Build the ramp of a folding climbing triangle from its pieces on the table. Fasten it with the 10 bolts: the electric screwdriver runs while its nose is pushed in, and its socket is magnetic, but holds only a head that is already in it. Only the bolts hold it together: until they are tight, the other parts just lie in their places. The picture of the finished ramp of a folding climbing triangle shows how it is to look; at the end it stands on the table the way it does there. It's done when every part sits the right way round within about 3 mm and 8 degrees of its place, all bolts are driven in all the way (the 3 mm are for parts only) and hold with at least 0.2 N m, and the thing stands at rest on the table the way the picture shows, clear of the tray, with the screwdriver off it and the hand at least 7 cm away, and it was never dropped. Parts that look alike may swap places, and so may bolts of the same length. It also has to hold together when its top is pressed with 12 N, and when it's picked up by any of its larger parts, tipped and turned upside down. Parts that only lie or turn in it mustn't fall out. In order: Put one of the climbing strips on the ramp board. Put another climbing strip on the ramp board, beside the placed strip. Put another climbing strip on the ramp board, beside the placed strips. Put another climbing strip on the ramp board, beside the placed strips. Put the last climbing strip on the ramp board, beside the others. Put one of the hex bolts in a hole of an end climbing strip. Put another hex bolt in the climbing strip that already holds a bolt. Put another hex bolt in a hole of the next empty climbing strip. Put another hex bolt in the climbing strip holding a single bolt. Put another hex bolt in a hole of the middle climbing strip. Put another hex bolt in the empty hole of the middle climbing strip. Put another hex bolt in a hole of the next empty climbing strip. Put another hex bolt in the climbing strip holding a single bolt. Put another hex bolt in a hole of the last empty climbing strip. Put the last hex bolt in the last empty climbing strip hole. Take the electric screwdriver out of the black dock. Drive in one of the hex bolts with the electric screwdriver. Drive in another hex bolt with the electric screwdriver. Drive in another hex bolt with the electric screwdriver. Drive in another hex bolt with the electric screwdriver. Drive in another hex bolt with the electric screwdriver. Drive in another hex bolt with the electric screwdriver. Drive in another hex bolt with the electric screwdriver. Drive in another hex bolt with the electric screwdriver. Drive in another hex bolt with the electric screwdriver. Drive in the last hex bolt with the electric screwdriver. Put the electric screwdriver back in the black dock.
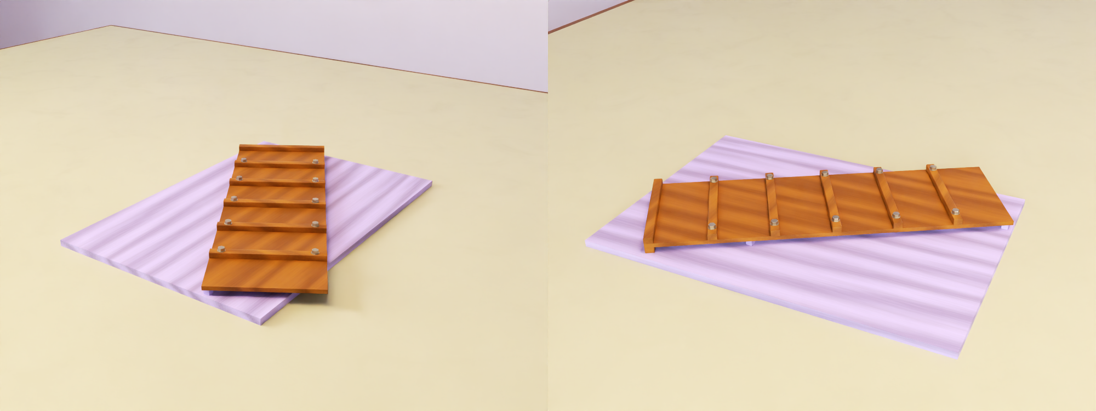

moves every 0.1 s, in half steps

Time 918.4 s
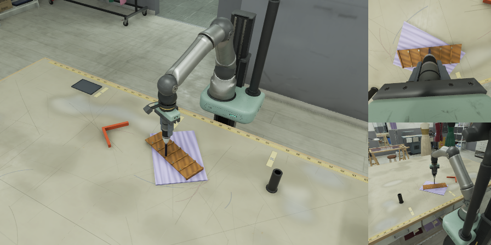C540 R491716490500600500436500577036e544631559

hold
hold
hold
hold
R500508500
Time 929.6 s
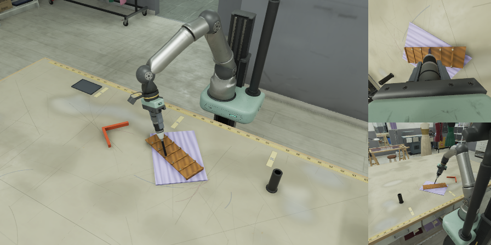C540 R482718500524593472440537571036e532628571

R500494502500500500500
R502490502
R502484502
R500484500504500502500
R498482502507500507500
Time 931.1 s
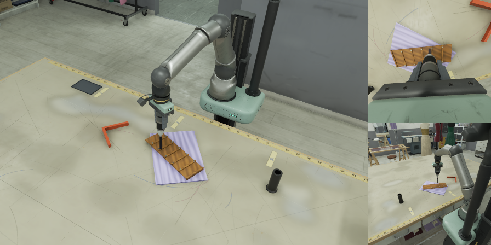C540 R485712497500600501436499577036e541629563

hold
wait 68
R500498502
R495500505
R493502507
R491502507
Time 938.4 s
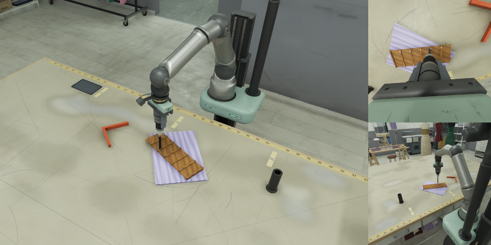C540 R484713498500600501436499577036e541629563

R493500507
R495500505
R498500504
R500502502
R502502500
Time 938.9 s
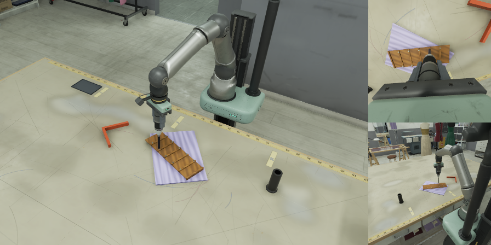C540 R483714499500600501436499577036e540629564

R502502500
R500502500
hold
R500502500
hold
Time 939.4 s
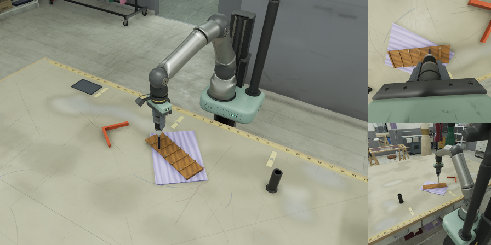C540 R483714499500600501436499577036e540629564

hold
R502504500
hold
R500504500
hold
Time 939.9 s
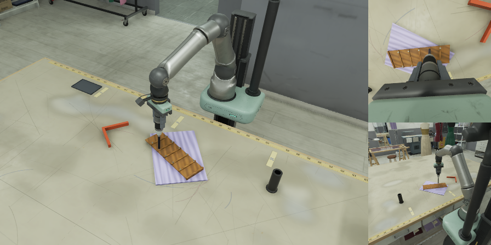C540 R483714499500600501436499577036e541629564

hold
R500504500
R500506500
hold
R500506498
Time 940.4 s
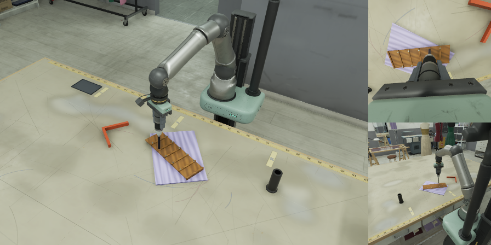C540 R483714499500600501436499577036e540629564

hold
hold
hold
hold
hold
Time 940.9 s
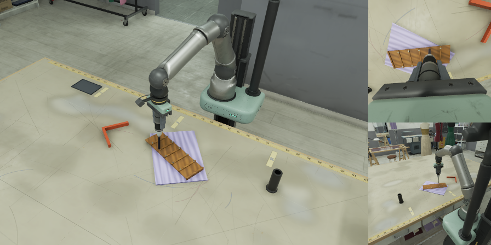C540 R483715499500600501436499577036e540629563

hold
hold
hold
hold
hold
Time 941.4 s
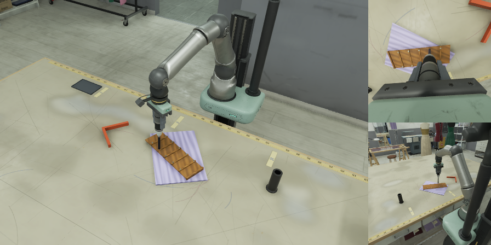C540 R483715499500600501436499577036e540629563

R500506500
hold
hold
hold
hold
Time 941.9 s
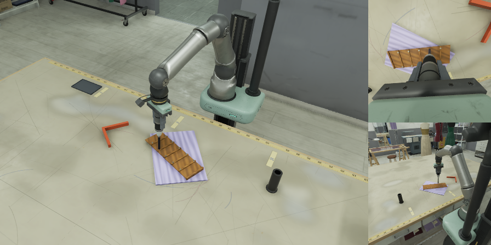C540 R483715499500600501436499577036e540629563

R500506500
hold
hold
hold
R500506502
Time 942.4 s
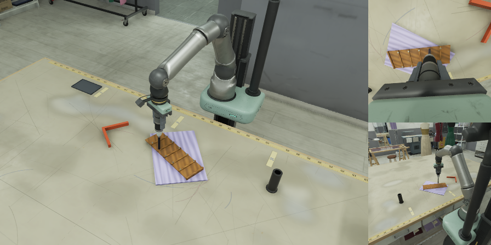C540 R483715499500600501436499577036e540629563

hold
hold
R500506500
hold
hold
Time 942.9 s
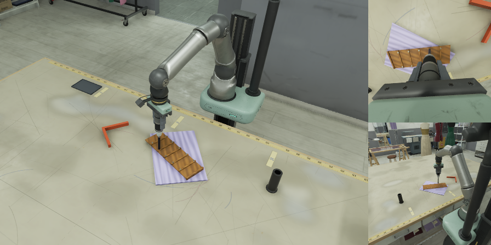C540 R483715499500600501436500577036e540629563

hold
R500506500
hold
R500506500
hold
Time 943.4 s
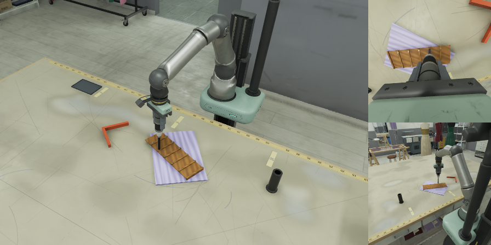C540 R483716499500600501436500577036e540629563

R500506500
hold
R500508500
hold
hold
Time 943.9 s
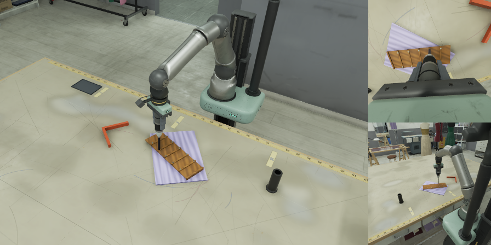C540 R483716499500600501436500577036e540629563

hold
hold
hold
hold
R500508500
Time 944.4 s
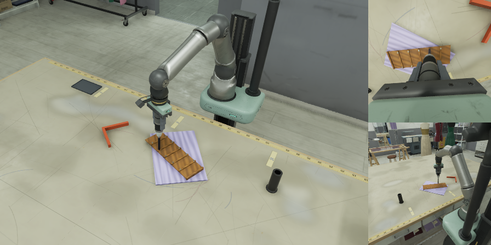C540 R483716499500600501436499577036e540629563

hold
hold
hold
R500508502
hold
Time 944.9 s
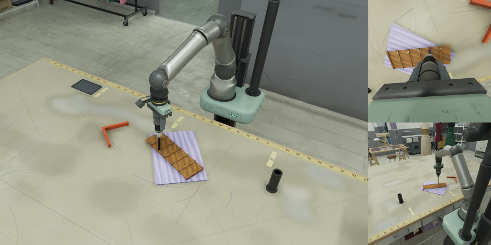C540 R483716499500600500436500577036e540629563

hold
R500508500
hold
hold
hold
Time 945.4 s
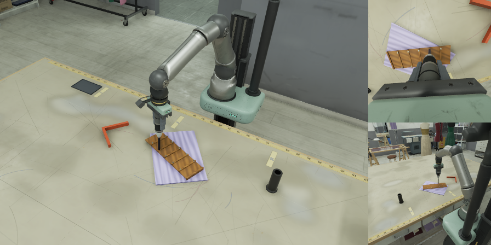C540 R483716499500600500436500577036e540629563

hold
hold
hold
hold
hold
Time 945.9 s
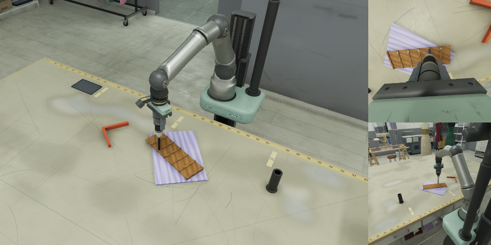C540 R483716499500600501436500577036e540629563

hold
hold
hold
R500504500
R500502500
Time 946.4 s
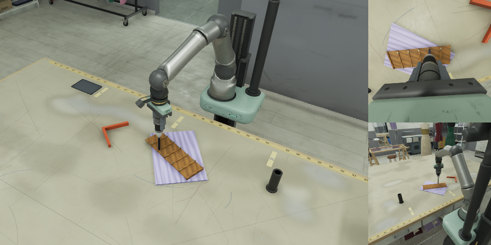C540 R483716499500600501436500577036e540629563

R498500502498500498500
R493498507495500495500
R486500512489500491500
R482502518485500488500
R481506520484500486500
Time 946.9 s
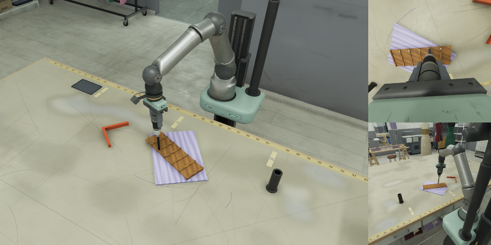C540 R480716502509599491436512576036e537628567

R481508522482500486500
R481510524482500486500
R483510522482502486500
R486510518485502488500
R488508515489500491500
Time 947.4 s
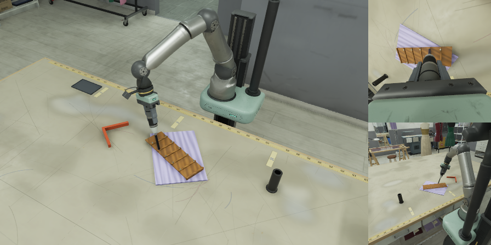C540 R475718508522594474440534572036e530628573

R493504509493498493500
R498502504
R500500500500500500500
R500496500
R500494500
